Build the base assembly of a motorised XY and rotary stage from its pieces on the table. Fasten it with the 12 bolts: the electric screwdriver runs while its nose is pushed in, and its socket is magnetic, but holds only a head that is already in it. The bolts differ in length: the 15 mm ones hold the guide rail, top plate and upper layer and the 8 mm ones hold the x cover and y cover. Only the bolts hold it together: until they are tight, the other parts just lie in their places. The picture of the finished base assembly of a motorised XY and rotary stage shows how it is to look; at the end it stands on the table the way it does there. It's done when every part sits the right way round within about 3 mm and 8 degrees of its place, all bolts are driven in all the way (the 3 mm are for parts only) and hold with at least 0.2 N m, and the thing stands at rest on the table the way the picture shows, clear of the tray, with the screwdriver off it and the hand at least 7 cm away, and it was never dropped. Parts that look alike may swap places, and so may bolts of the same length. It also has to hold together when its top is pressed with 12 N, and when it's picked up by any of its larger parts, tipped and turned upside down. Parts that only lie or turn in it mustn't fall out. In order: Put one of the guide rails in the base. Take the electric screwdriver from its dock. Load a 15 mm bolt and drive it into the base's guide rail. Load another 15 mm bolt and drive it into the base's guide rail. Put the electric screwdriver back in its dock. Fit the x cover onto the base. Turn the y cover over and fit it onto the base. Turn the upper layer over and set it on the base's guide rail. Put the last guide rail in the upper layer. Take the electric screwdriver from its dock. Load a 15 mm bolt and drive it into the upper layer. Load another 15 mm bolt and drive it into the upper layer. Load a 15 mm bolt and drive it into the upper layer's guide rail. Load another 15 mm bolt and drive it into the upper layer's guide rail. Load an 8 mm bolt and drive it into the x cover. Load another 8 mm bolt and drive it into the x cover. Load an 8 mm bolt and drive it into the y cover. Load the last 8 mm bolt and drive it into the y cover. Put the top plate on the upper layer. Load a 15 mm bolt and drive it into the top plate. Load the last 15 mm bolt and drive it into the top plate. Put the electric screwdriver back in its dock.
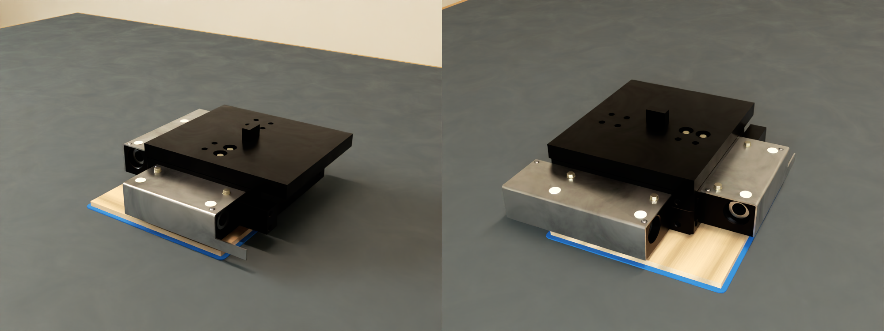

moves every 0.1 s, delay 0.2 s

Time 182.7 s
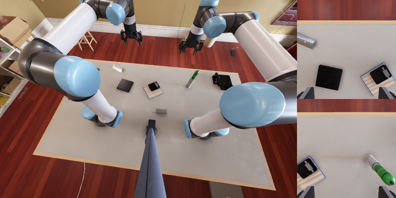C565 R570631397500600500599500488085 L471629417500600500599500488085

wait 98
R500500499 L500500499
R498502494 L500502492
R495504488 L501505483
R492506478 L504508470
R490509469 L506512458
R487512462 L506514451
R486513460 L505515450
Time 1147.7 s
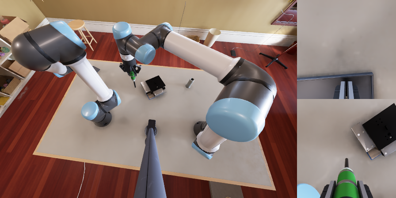C565 R473638356500600504599501488031 L352706412500600500442500418002

R500509500 L516480493497490495500
R500506500 L526488488494484492500
R500502501 L534496485491479489500
L538500484489476488500
L540500483488475488500
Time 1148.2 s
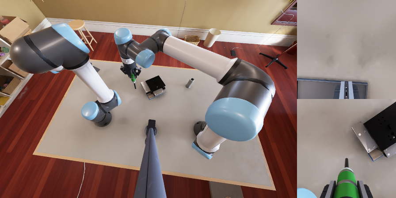C565 R473643356500600504599501488031 L361697408509599495459500409002

L540499482486475490500
L539499483484475491500
L539499483482475492500
R500500500 L540499483480475492500
L539499483480476494500
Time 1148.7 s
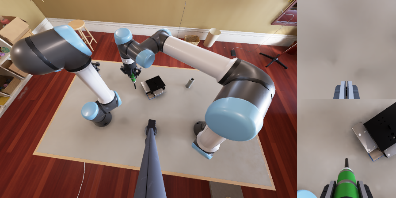C565 R473643356500600504599501488031 L383696398533593481503479402002

L539499483478477495500
L539499482476477496500
L539499482475478497500
L539498482475479499500
L539498483473479500500
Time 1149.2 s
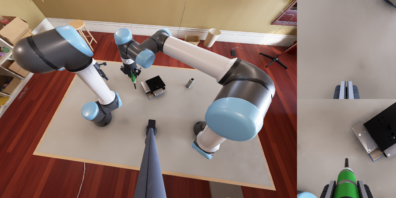C565 R473643356500600505599501488031 L404696389552578466539442429002

L539499483471480501500
L539500483470481502500
L540499482470482504500
L540498482470483505500
L539498482468484506500
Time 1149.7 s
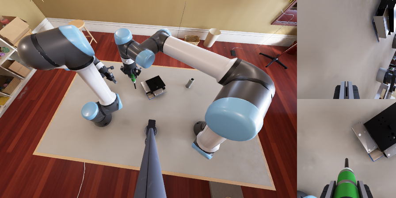C565 R473643356500600505599501488031 L425695379566558452559421484002

L538499482467485507500
L538498483467486508500
L538498483467487509500
L539499482466488510500
L539499482465489511500
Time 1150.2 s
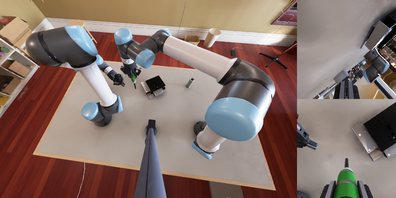C565 R473643356500600505599501488031 L447694370574536443565440546002

L538498483466490511500
L534497485470492510500
L528496487478495507500
L520497490487497504500
L511497493494498502500
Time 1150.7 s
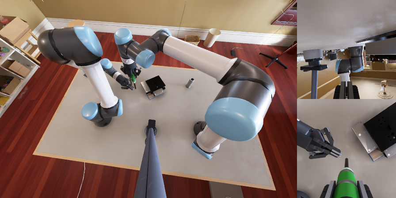C565 R473643356500600504599501488031 L467692361578516440562492578002

L505498496
hold
hold
hold
hold
hold
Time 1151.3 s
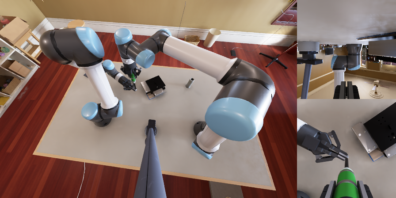C565 R473643356500600504599501488031 L471691358579513441560500580002

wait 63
R500501499
R500503499
R500504499
R501503500
hold
hold
hold
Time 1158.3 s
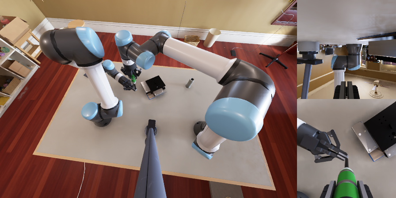C565 R473645356500600504599501488031 L471691358579513441560500580002

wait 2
R500500500
R500501500
R500503500
R500504500
R499504500
R499505500
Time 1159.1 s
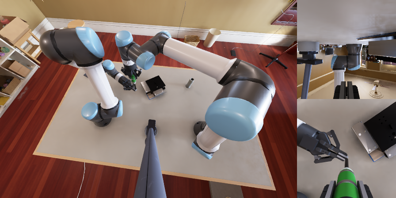C565 R473646356500600504599501488031 L471691358579513441560500580002

R500505500
R500505500
R500505500
hold
hold
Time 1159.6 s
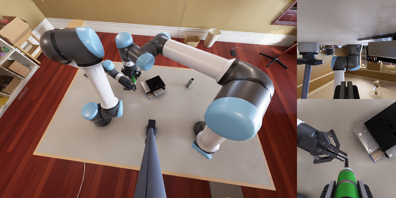C565 R473647356500600504599500488031 L471692358579514441560500580002

R501501500
R501500500
hold
hold
hold
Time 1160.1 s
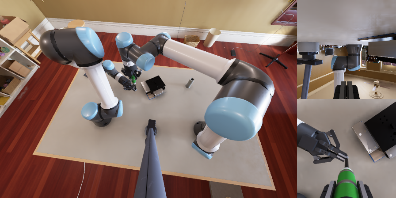C565 R473647356500600504599501488031 L471691358579514441560500580002

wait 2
L500499500500500500506
R500501500
R500500500 L500500500
hold
R500498500
R500495500
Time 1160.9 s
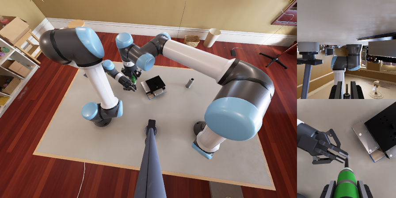C565 R473648356500600504599501488031 L471691358579514441560500580012

R500491500
R500488500
R500488500
R500491500
hold
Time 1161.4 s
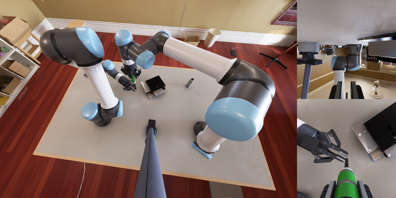C565 R473644356500600505599501488031 L471691358579514441560500580012

hold
hold
hold
hold
hold
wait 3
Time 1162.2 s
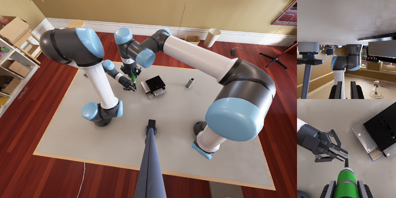C565 R473643356500600504599501488031 L471691358579514441560500580012

hold
hold
hold
hold
hold
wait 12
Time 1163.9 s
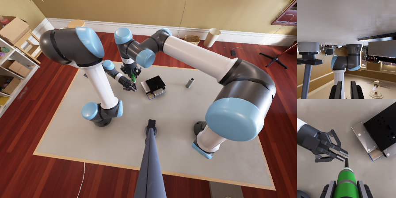C565 R473643356500600504599501488031 L471691358579514441560500580012

hold
hold
hold
hold
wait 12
R504496502
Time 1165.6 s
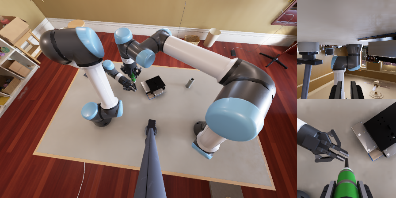C565 R473643356500600504599501488031 L471691358579514441560500580012

R510491504
R520485508
R530481512499500500500
R539485514
R545492516
R548499516500500499500 L498500502
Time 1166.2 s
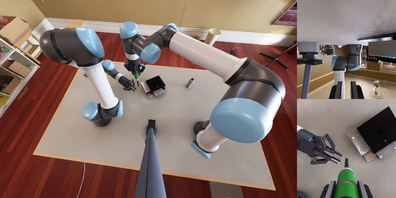C565 R482637360500600504599501488031 L471691358579514441560500580012

R549501516 L495499504
R547507515 L490497508502502500500
R542515515 L485494511507505501500
R534523513 L483491512512509503500
R526528510 L485488511517512505500
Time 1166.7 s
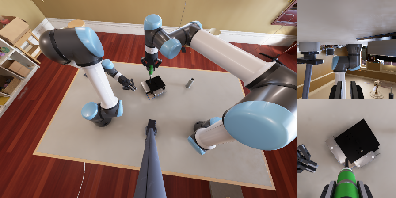C565 R507637368499600504599501488031 L469691360579514440561499579012

R515526506500500499500 L487487509521514506500
R507520502 L488487508522516506500
R502513500 L488487509522516507500
R500507500 L488487509522515507500
R499503500 L488487510522514507500
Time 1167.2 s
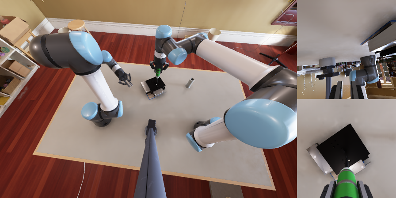C565 R519650373500600503599500488031 L461685366562541433577482561012

L488487509521514508500
L488487510522514509500
L488487510522513509500
L488488510521512509500
L488487510522511509500
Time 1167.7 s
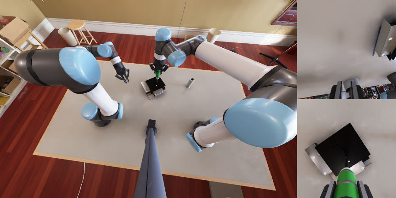C565 R519652373500600503599500488031 L454678371537574444593476529012

L488487510522511509500
L488486510522510510500
L488486510522509510500
L490487510521508509500
L491490508517507508500
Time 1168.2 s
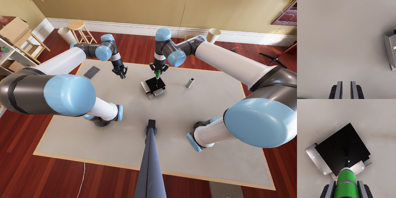C565 R519652373500600503599500488031 L447670377513595473599486501012

L494493506512504505500
L497496503507502503500
hold
hold
hold
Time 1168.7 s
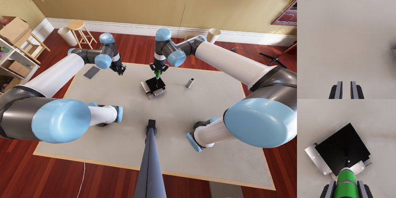C565 R519652373500600503599500488031 L443665381501600499599499489012

hold
hold
hold
hold
hold
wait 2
